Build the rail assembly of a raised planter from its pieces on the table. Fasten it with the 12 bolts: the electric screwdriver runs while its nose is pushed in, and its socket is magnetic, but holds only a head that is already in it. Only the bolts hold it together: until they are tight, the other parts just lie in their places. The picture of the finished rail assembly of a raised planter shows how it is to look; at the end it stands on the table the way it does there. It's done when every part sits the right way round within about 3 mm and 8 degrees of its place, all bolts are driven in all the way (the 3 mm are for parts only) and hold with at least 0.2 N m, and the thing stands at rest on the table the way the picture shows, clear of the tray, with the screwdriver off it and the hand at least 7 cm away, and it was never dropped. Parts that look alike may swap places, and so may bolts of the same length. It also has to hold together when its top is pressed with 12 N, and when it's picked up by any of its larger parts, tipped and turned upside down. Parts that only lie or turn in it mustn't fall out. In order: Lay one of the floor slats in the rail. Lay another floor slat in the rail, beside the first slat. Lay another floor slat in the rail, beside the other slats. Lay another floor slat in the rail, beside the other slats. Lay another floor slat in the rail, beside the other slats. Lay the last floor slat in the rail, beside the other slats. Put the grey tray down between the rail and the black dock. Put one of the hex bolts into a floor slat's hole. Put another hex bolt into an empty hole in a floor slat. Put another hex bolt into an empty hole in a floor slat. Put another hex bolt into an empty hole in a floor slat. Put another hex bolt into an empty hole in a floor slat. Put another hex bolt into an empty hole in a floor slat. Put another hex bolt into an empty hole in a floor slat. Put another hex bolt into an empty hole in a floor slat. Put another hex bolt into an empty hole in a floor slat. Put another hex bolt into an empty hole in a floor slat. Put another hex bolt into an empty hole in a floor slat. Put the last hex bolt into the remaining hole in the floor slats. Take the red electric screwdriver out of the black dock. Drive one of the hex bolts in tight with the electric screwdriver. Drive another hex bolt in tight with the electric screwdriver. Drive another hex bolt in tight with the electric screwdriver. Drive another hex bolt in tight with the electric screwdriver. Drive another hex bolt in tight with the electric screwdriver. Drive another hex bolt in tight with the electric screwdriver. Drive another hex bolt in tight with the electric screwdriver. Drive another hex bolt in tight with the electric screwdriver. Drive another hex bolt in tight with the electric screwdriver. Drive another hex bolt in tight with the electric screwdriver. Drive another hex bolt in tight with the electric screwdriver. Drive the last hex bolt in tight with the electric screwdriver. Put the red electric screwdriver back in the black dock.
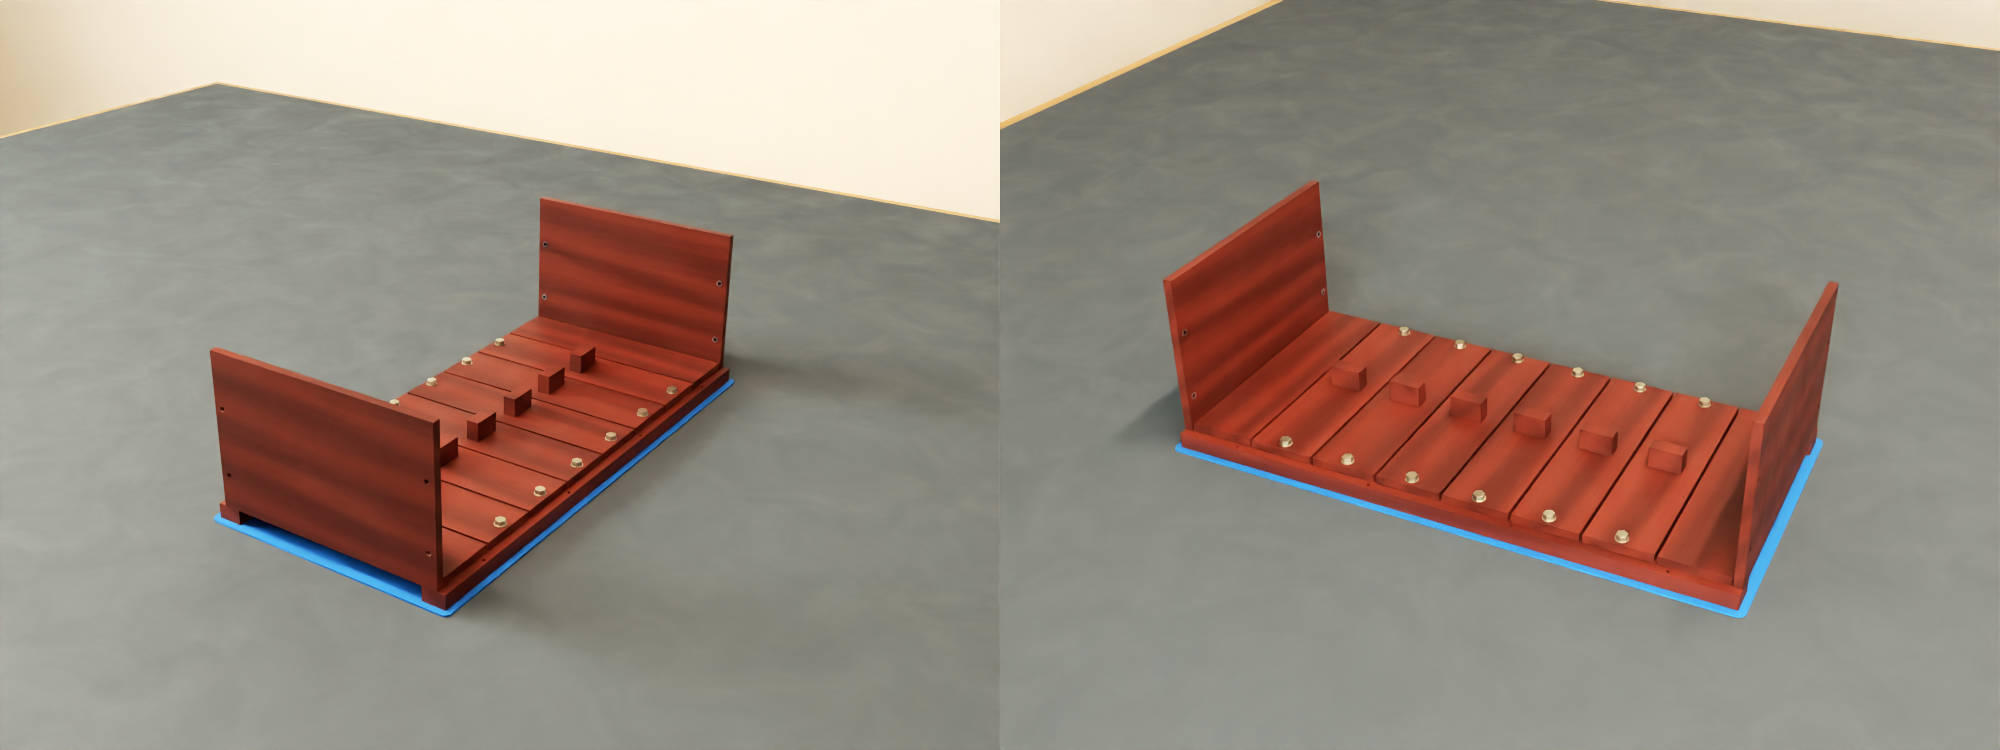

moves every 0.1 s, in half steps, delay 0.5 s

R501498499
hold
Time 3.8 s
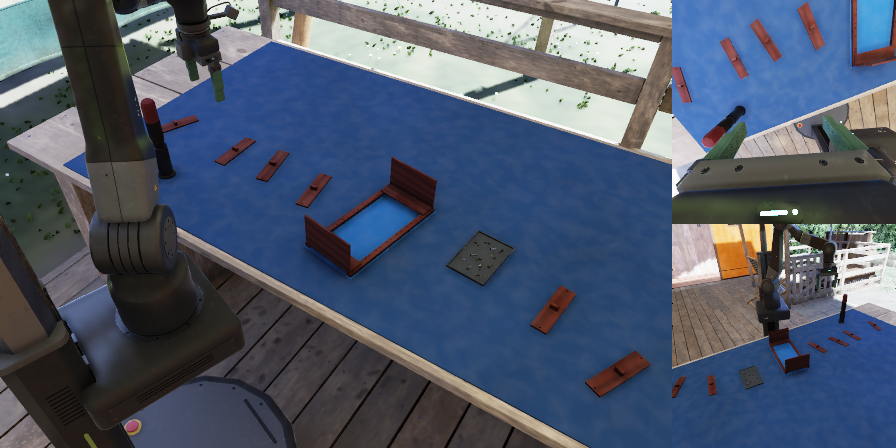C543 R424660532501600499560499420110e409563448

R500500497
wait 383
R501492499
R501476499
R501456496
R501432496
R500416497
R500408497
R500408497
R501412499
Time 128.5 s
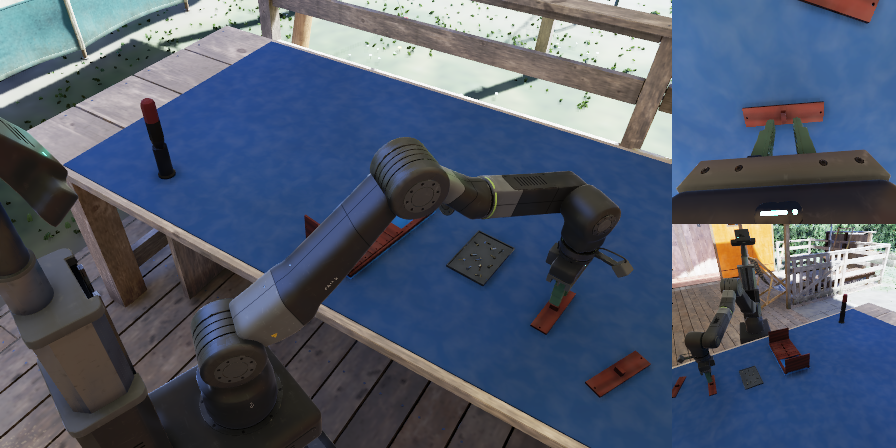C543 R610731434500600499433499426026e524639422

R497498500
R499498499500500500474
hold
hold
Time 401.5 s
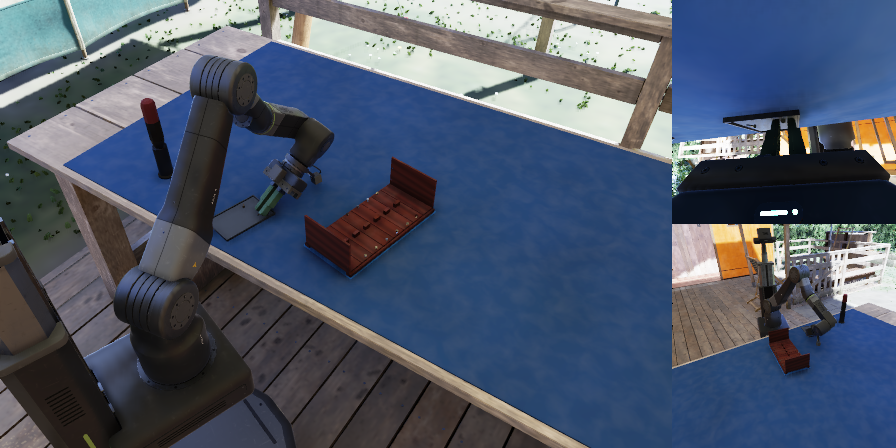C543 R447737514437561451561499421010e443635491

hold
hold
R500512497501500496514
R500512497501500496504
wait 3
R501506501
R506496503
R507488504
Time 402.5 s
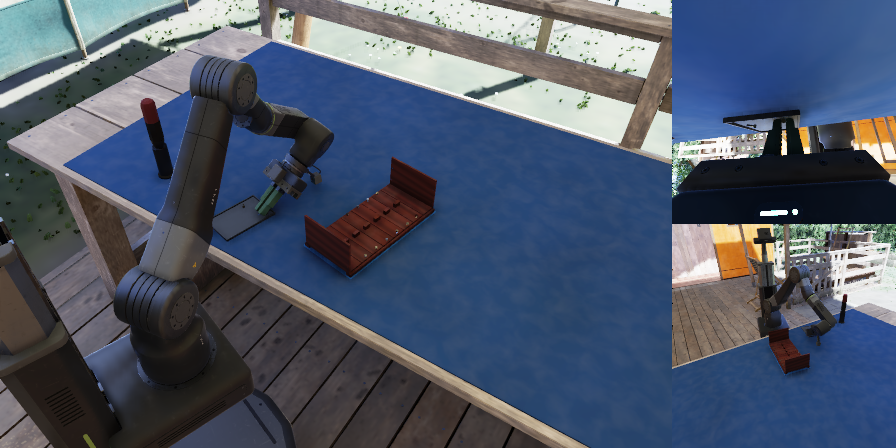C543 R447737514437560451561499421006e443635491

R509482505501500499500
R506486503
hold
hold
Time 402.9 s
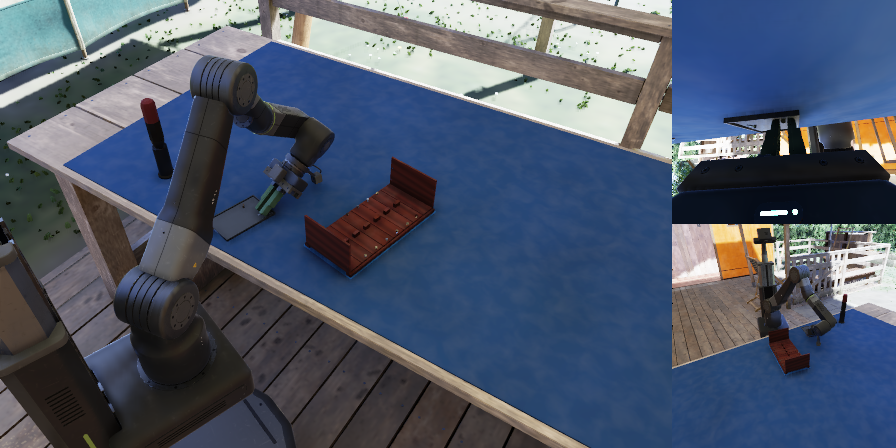C543 R447737514437561451561499421010e443635491

hold
hold
hold
hold
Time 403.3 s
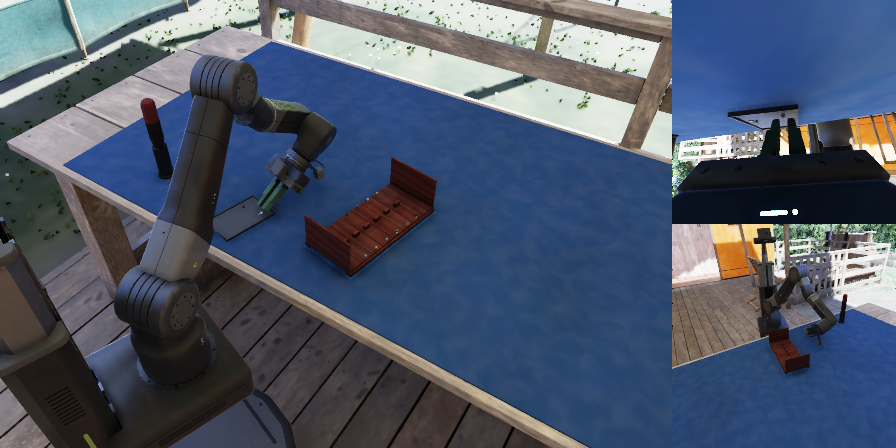C543 R449734515438561451561499421010e443634490

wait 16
R496504496
R491510492500502500500
R490512490
R491512492501502501500
R494512494
R497512494
R498512496499500499490
hold
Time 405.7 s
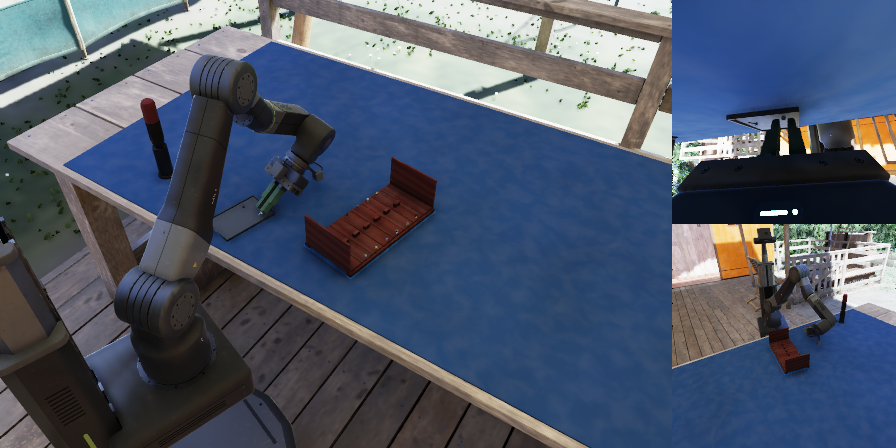C543 R448736515437561452560499420010e443634490

hold
hold
hold
hold
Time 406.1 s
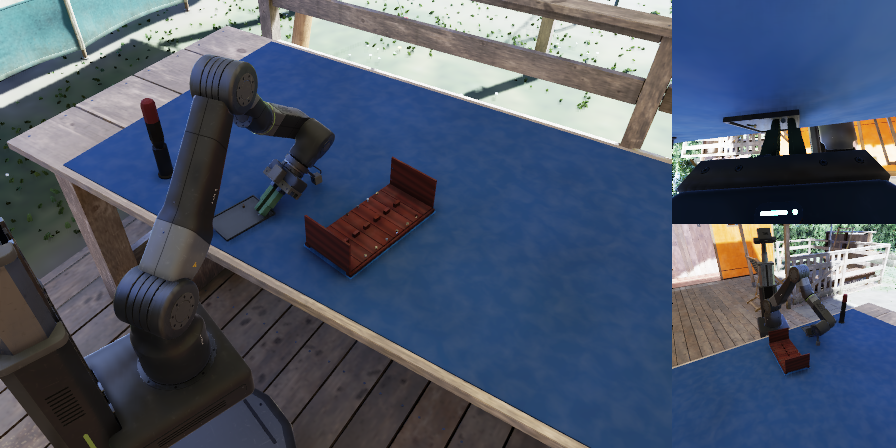C543 R447737514436561452560500420010e443634490

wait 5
R499512499503500497514
R499512499503500497504
hold
hold
hold
hold
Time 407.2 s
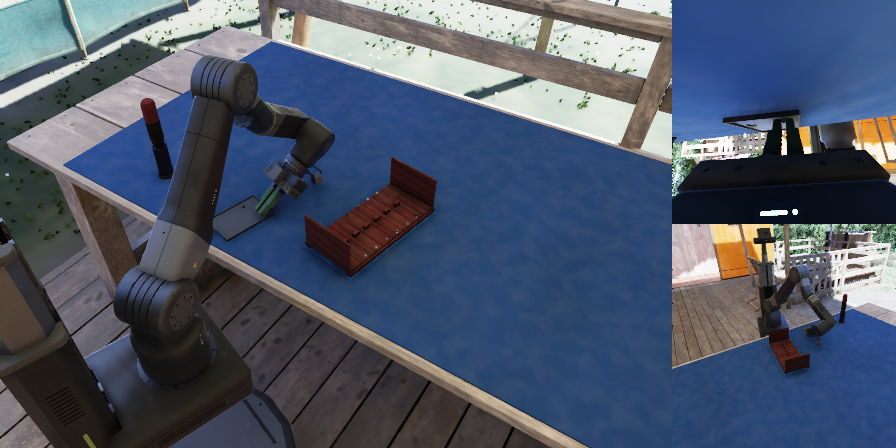C543 R447737514436560452560499420006e444635491

hold
R501506499
R506498503
R509490505
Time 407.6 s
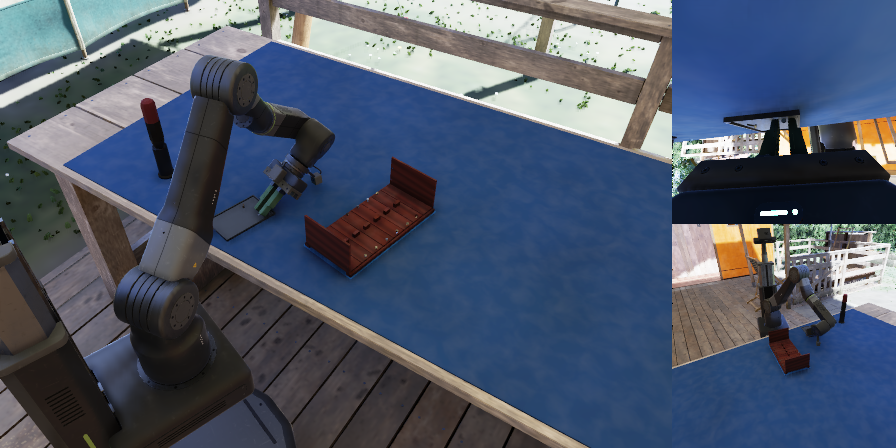C543 R447737514436560452560500420010e444635491

R509484505
R507486501
hold
hold
hold
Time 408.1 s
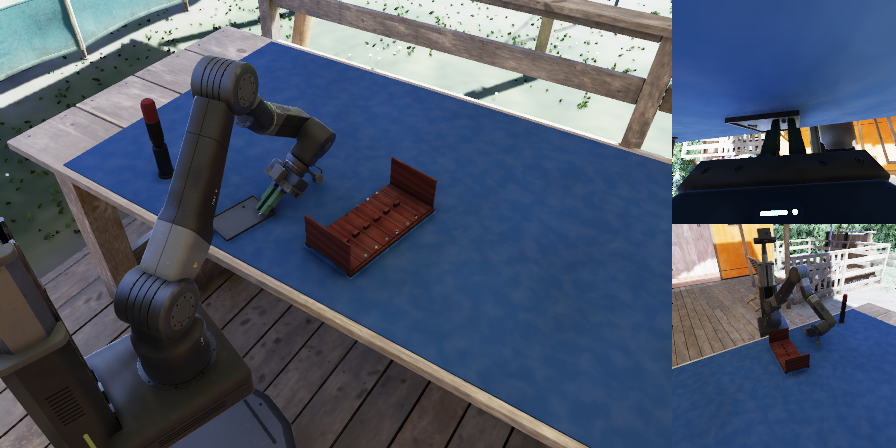C543 R448737515436561452560500420010e444635491

hold
hold
hold
hold
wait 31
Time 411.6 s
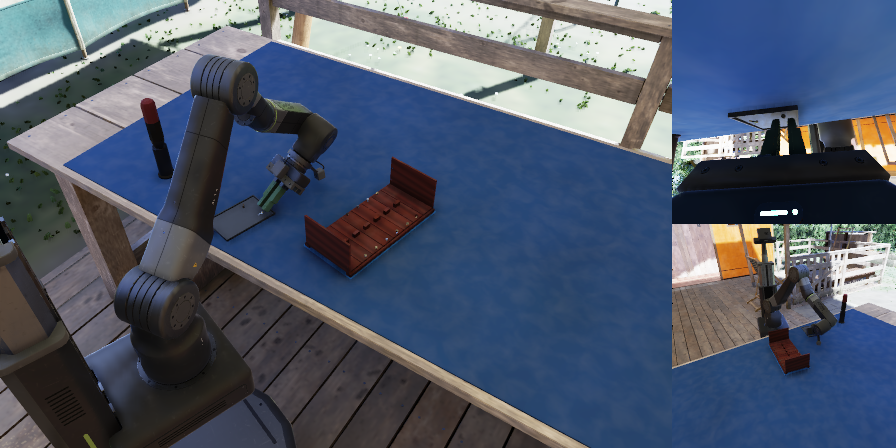C543 R449735515437561453560499420010e444634490

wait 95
R499494499
R499478499
R500464500500500500506
R503466500500496500500
R504480501500490500500
R501504501
R499522499
R499518499
hold
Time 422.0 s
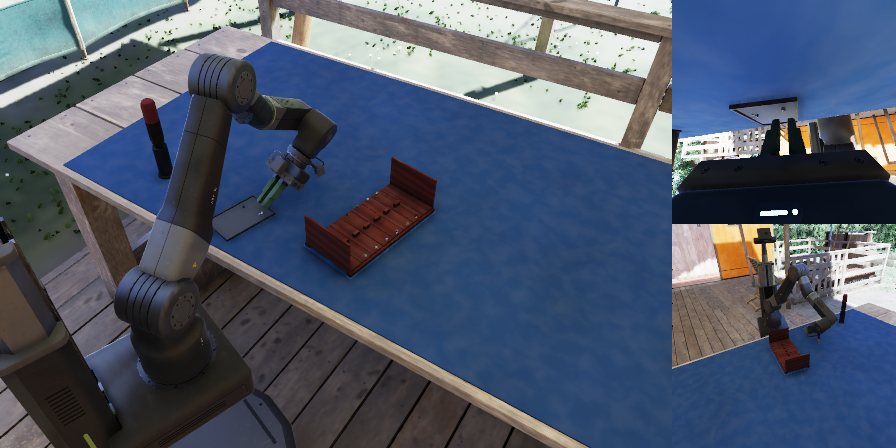C543 R449730516437561452560499420010e442632488

hold
hold
R500500497
hold
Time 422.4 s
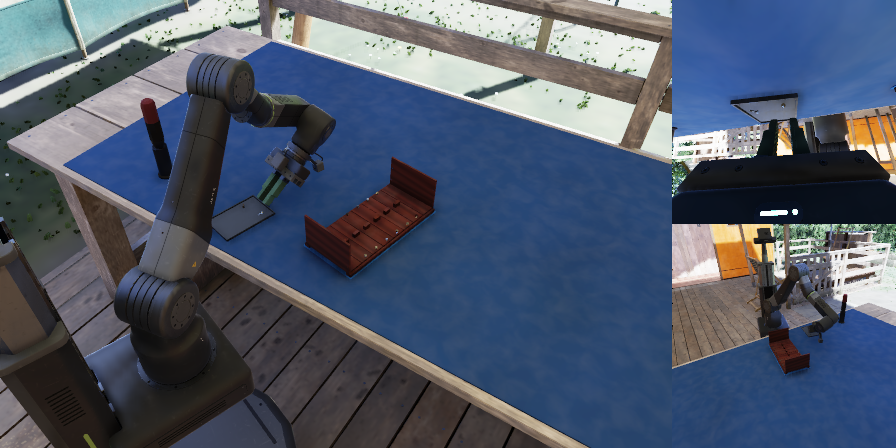C543 R449731516439561450563499422016e442633489

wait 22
R500498497500500500496
R498500496
R496504496500504500500
R494506494500506500506
R496506493500506500500
R496506493500504500500
R496506493500504500500
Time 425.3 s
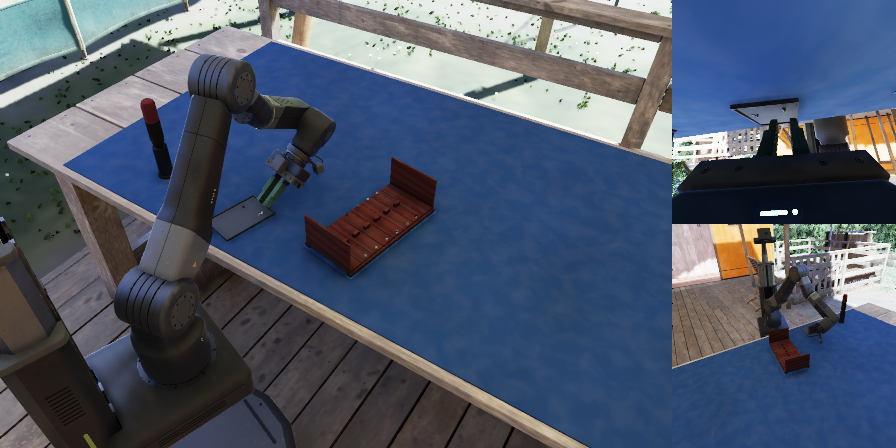C543 R449732516439561450563499422016e442634490

R496508493500506500500
R496510493501506499500
R496512496
R496512496500502500500
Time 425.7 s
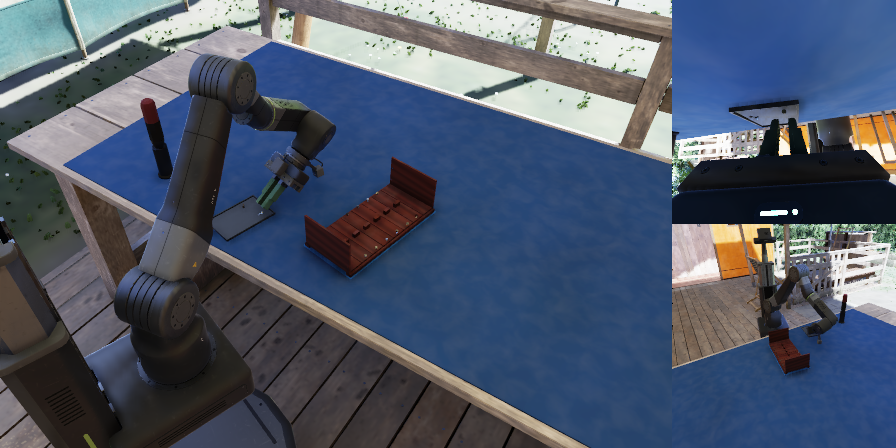C543 R448733515437561452560499420012e443633490

R498508496
R500502497
R499502499500500500488
hold
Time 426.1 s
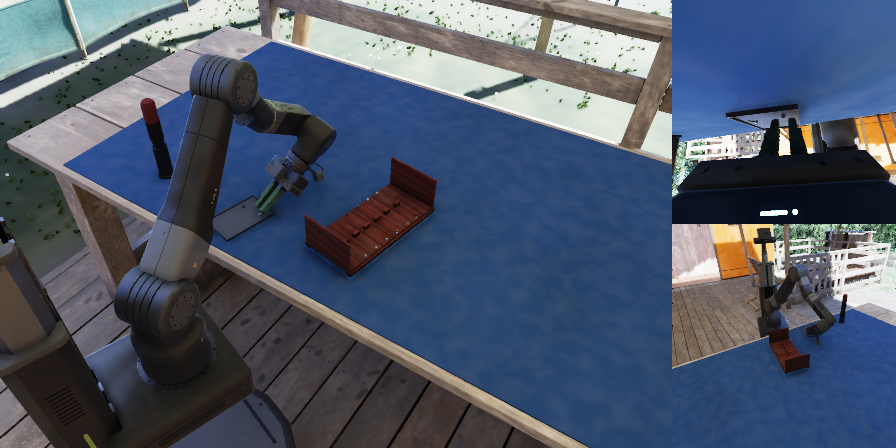C543 R447735514436561454557499418012e443633489

hold
hold
hold
hold
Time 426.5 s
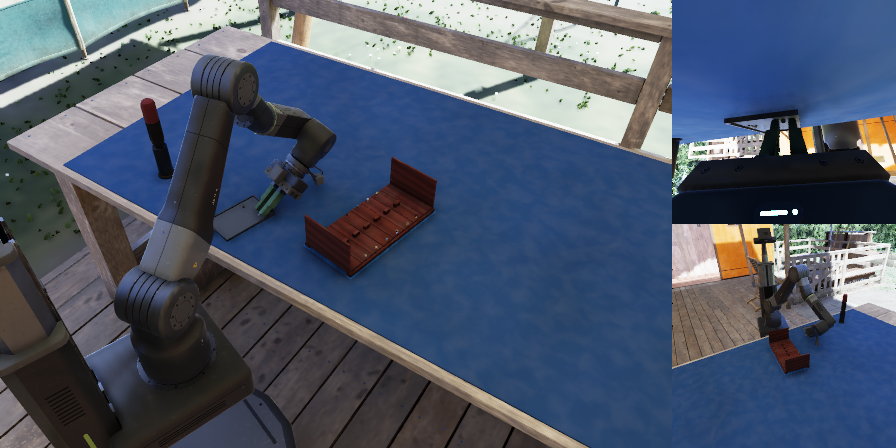C543 R447737514435561455557499418012e444634490

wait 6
R501496496500500497500
R507480496500502492500
R514464494500504486500
R529464489499506472500
R542474485499510458500
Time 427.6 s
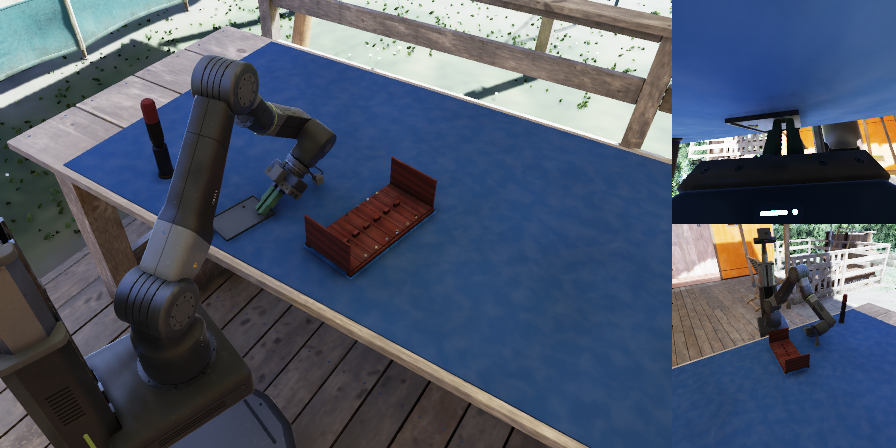C543 R447737514435561455557499418006e444634490

R549486483502514452500
R552492483503516450500
R555494483503516450500
R553494485503518450500
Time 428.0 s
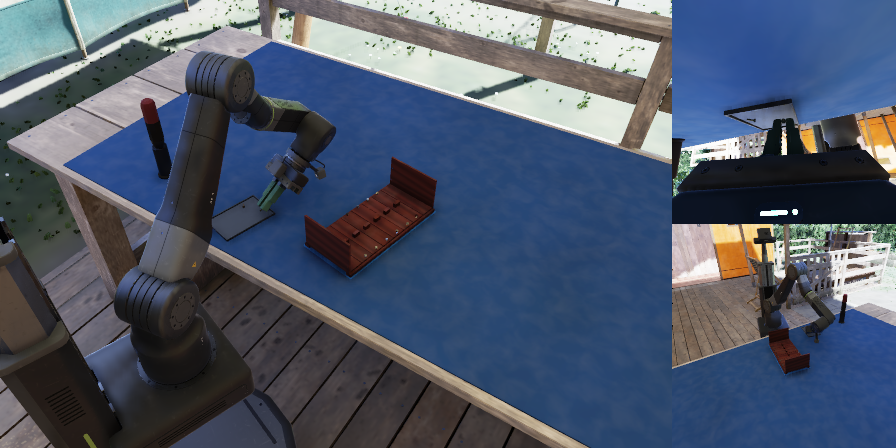C543 R449732513439566456555494416006e442631487

R553494485506518450500
R555492483509518450500
R555490483510520452500
R555490483512520453500
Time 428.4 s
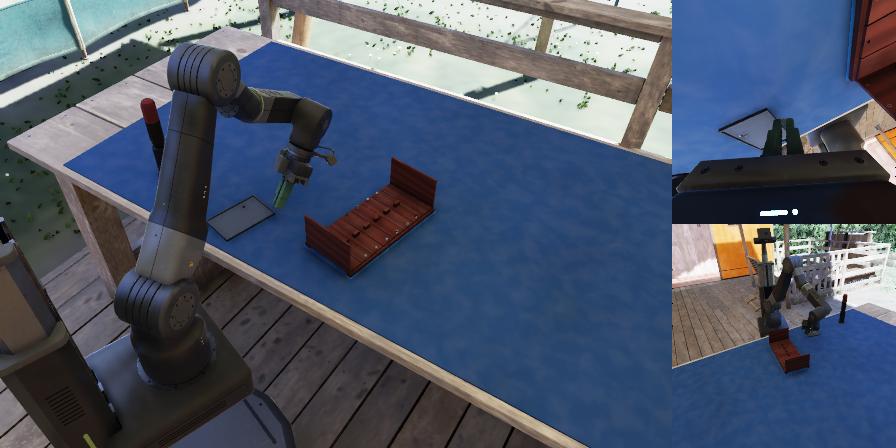C543 R460729510462584462540478411006e438622477

R555490483514520453500
R552490483516520452500
R552490483517520453500
R551492485519520457500
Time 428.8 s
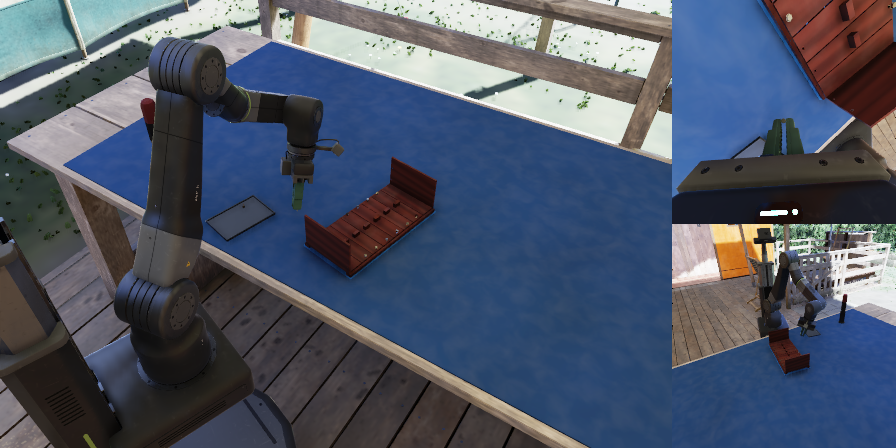C543 R473728507491595470517472406006e433616469

R546502486518518461500
R539514488516514469500
R524526492512508479500
R511530497505504489500
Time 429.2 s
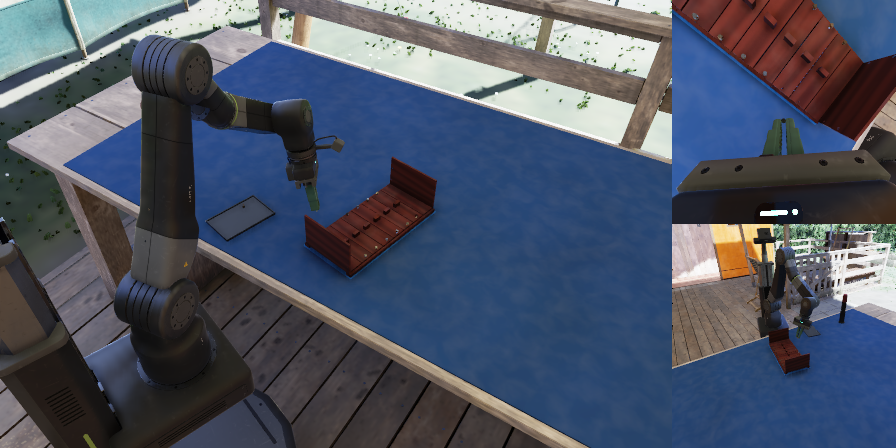C543 R484726504521596480494481402006e429611461

R503520497
R500506497501500499500
hold
hold
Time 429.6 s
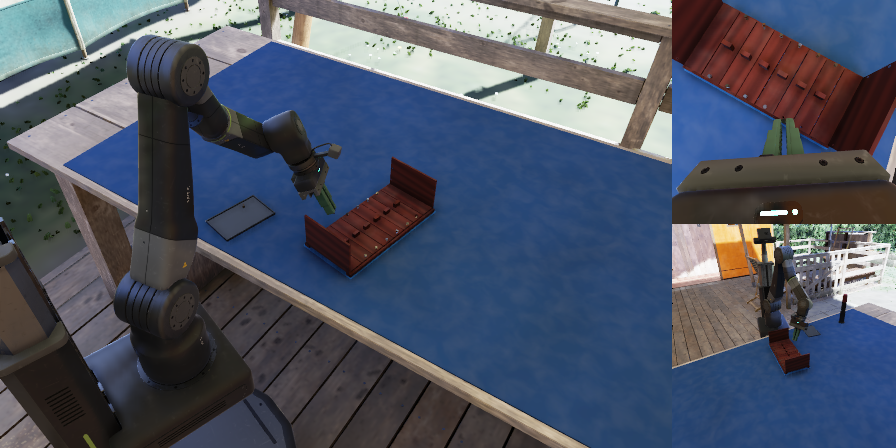C543 R494727502542590488479497402006e429610458

hold
hold
hold
hold
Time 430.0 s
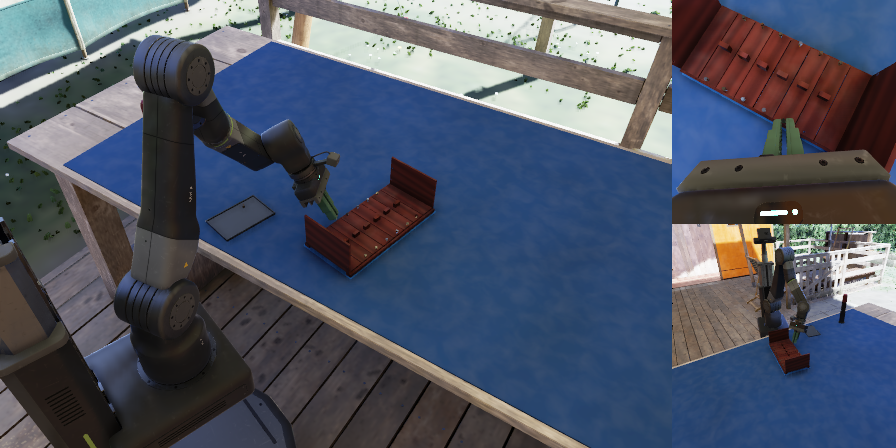C543 R494731502546588489478499402006e430611461

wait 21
R501500499
R501508499
R500514500
R499512499
R500508497
R500506497
R499504499
hold
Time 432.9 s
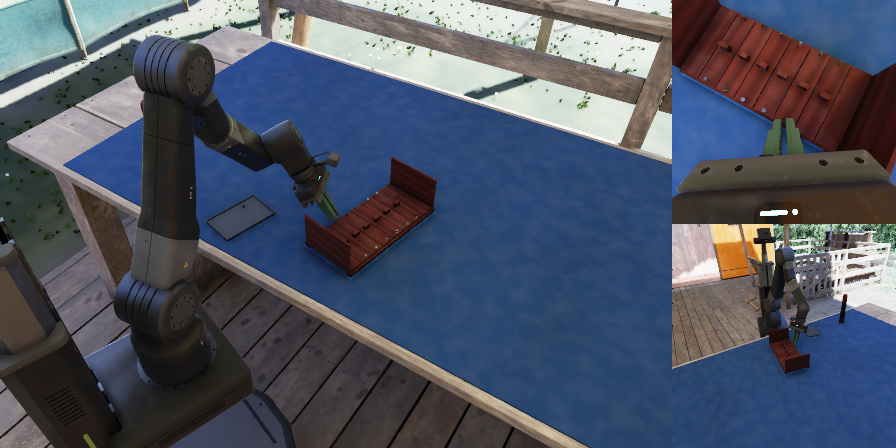C543 R494732502545588489478499402006e431611461

R500500500
R503500500
R503500497
hold
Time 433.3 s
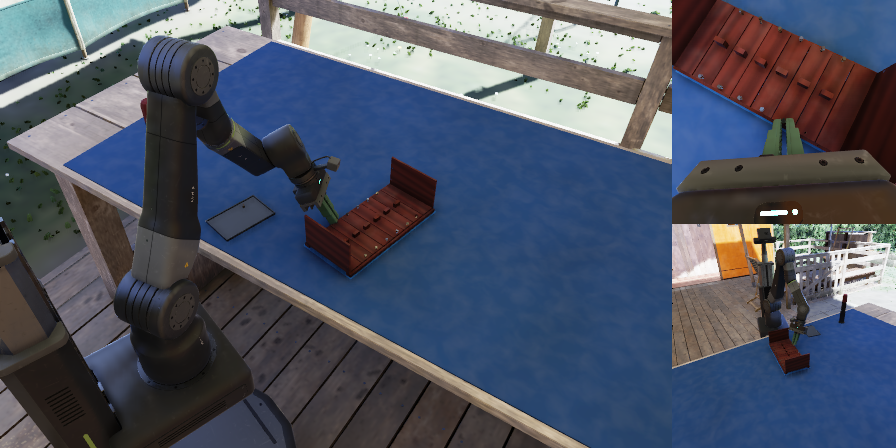C543 R494734502545588489478499402006e432612463

R498500496
hold
R499500499
hold
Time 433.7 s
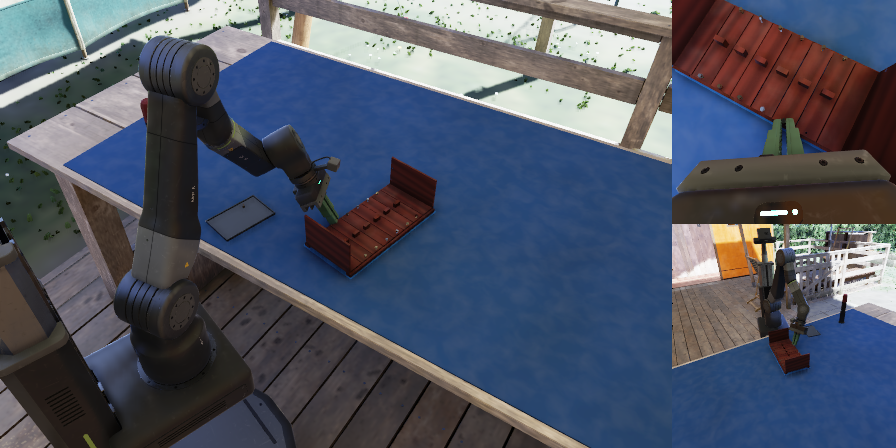C543 R495735502545588489478499402006e432612463

R500502500
hold
hold
hold
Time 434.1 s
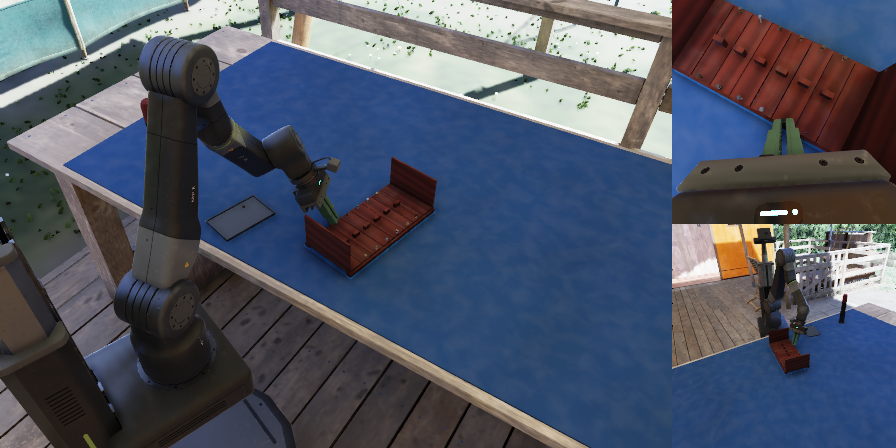C543 R494735502545588489478499402006e432612463

hold
hold
hold
hold
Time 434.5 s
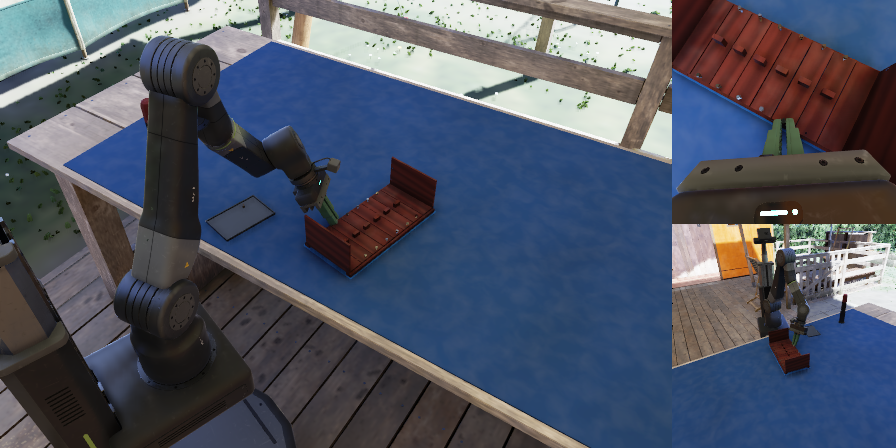C543 R494735502545588489478499402006e432613463

hold
hold
hold
hold
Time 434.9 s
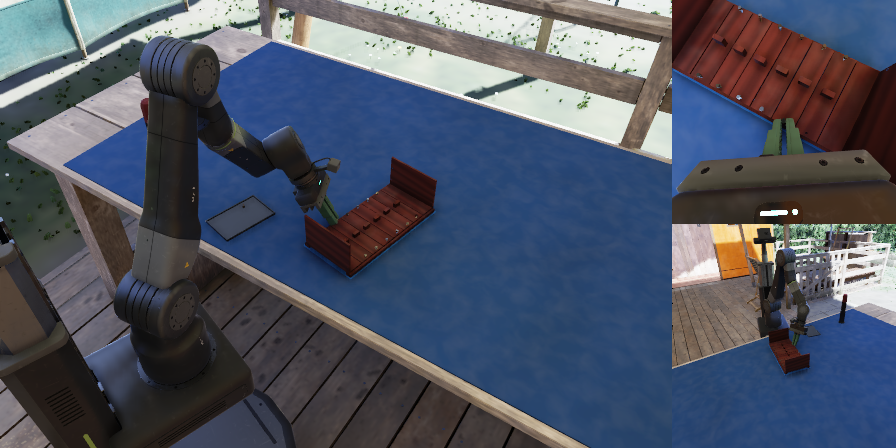C543 R494735502545588489478499402006e432613463

hold
hold
hold
hold
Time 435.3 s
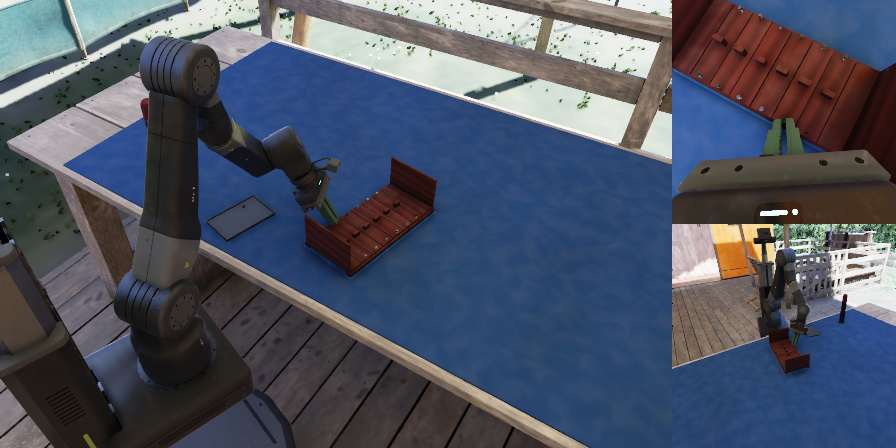C543 R494735502545588489478499402006e432613463

hold
hold
hold
hold
hold
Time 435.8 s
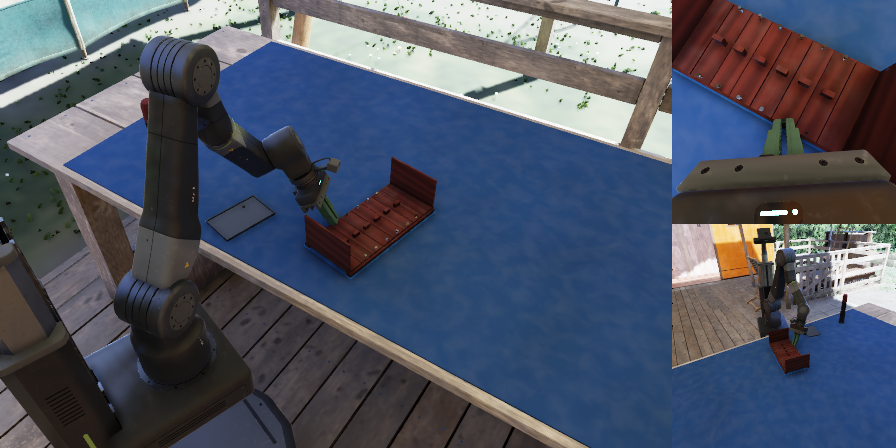C543 R494735502545588489478499402006e432613463

hold
hold
hold
hold
hold
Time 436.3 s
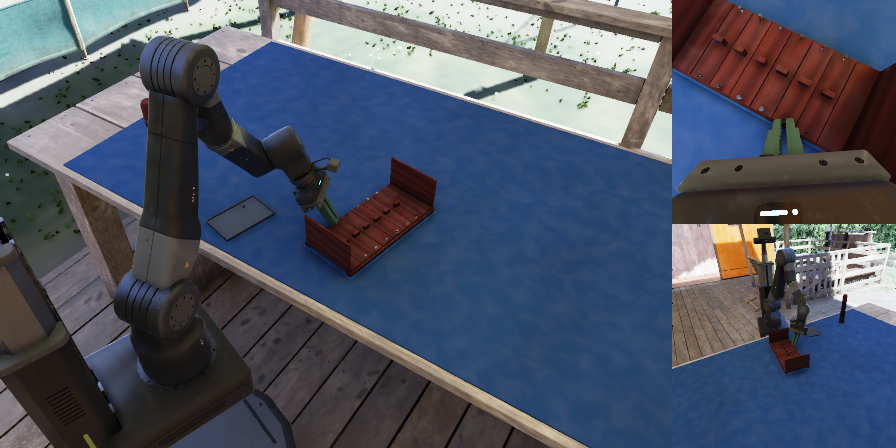C543 R494735502545588489478499402006e432613463

hold
hold
hold
hold
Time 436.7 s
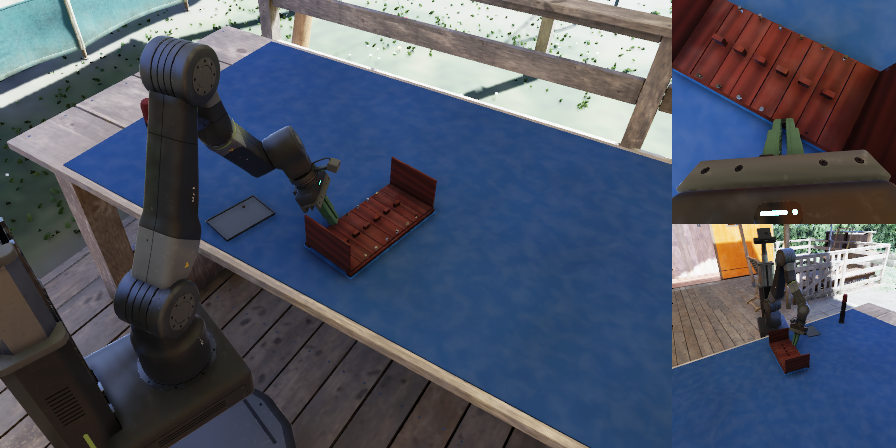C543 R494735502545588489478499402006e432613463

hold
hold
hold
hold
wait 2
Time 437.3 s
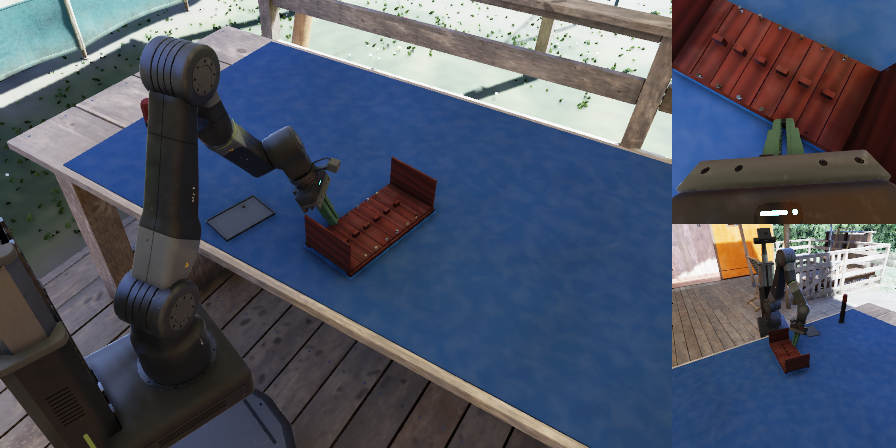C543 R494735502545588489478499402006e432613463

hold
hold
hold
hold
R500498497500500500514
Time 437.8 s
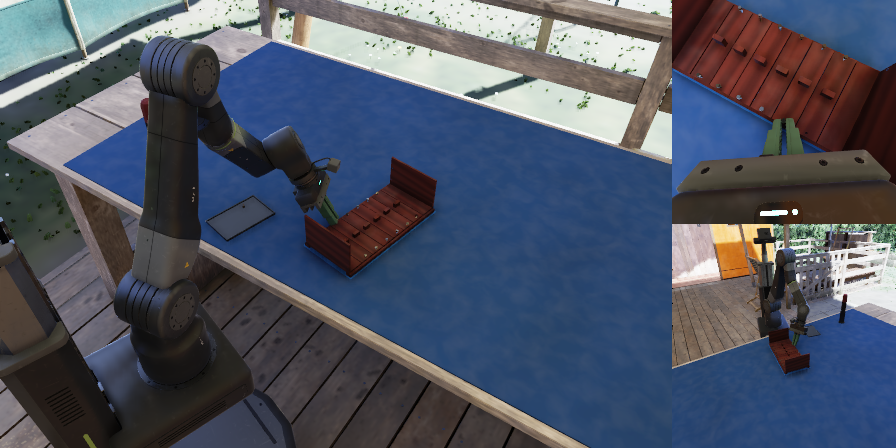C543 R494735502545588489478499402006e432613463

R500498497500500500505
hold
hold
hold
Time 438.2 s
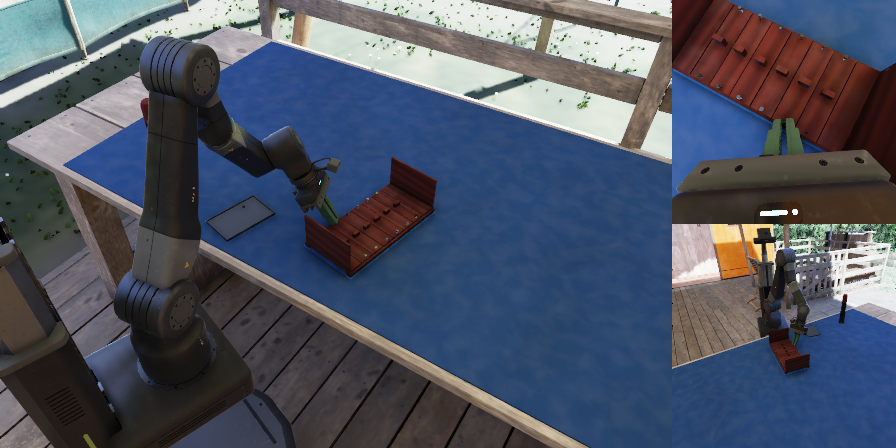C543 R494735502545588489478499402006e432613463

hold
R499498499
R494482500504502501500
R489466503510506504505
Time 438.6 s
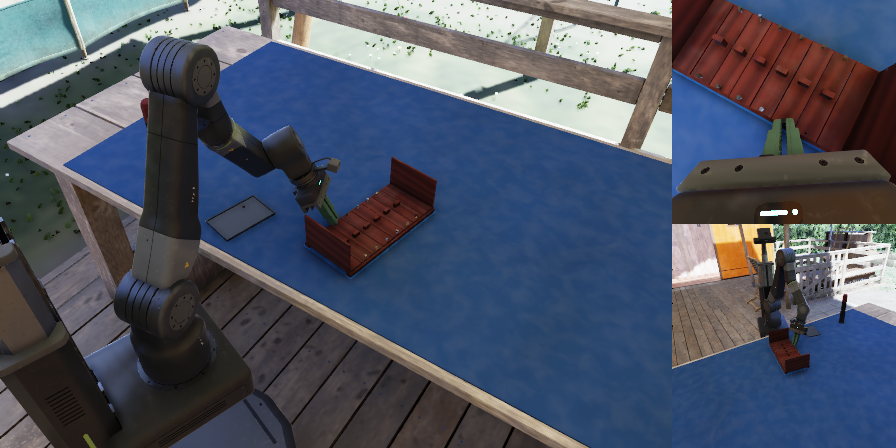C543 R494735502545588489478499402006e432612463

R472464509521512509500
R454472514531518513500
R444482515539524518500
R441492518540526522500
